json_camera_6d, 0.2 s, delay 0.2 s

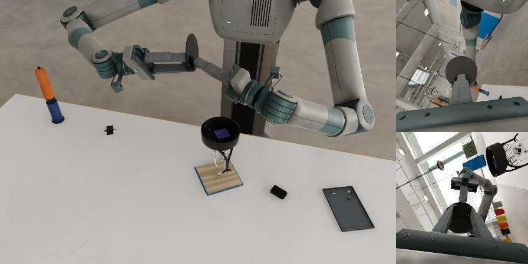R -36 -197 976, 95 4 -31, 28 31 91, 48. L 5 -193 963, -76 -51 41, 28 31 91, 0. Base. Camera 1626, -1 -73 -68
{"right": {"position": [-0.036, -0.197, 0.976], "rotation": [-0.134, 0.948, -0.288, 0.279, 0.315, 0.907], "gripper": 0.048}, "left": {"position": [0.005, -0.193, 0.963], "rotation": [0.592, -0.800, 0.096, 0.277, 0.314, 0.908], "gripper": 0.000}, "base": [0.000, 0.000, 0.000]}

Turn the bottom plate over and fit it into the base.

{"right": {"position": [-0.036, -0.197, 0.976], "rotation": [-0.134, 0.948, -0.288, 0.279, 0.315, 0.907], "gripper": 0.038}, "left": {"position": [-0.011, -0.195, 0.967], "rotation": [0.591, -0.801, 0.098, 0.276, 0.314, 0.908], "gripper": 0.000}, "base": [0.000, 0.000, 0.000]}
